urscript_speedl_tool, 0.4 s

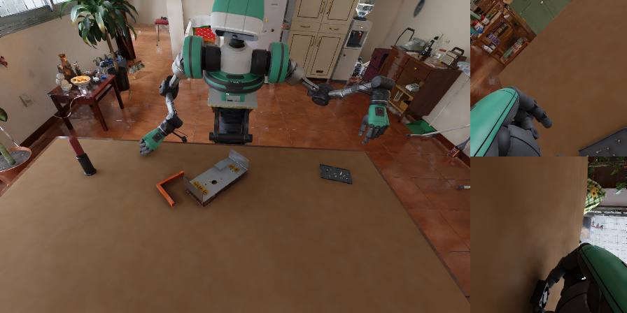R -406 740 817, -71 68 17, -24 0 -97, 15, tips 15 25 124, 15 66 125, 7 44 66, -10 42 59, -21 41 54. L 576 513 717, 0 100 0, 16 0 99, 23, tips 15 -20 125, 15 -73 125, 7 -44 75, -9 -40 66, -21 -39 60. Base. Camera 1515, 5 68 74, 100 -7 0

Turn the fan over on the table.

speedl(in_tool([-0.008, 0.001, -0.006, -0.01, 0.22, 0.01]), a=5) # right
rq_move(255) # right
set_thumb([0.000, 0.000, 0.000]) # right
set_index([0.000, 0.000, 0.000]) # right
set_middle([0.000, 0.000, 0.000]) # right
set_ring([0.000, 0.000, 0.000]) # right
set_little([0.000, 0.000, 0.000]) # right
speedl(in_tool([0.000, 0.000, 0.000, 0.00, 0.00, 0.00]), a=5) # left
rq_move(193) # left
set_thumb([0.000, 0.000, 0.000]) # left
set_index([0.000, 0.000, 0.000]) # left
set_middle([0.000, 0.000, 0.000]) # left
set_ring([0.000, 0.000, 0.000]) # left
set_little([0.000, 0.000, 0.000]) # left
set_base([0.000, 0.000, 0.000])
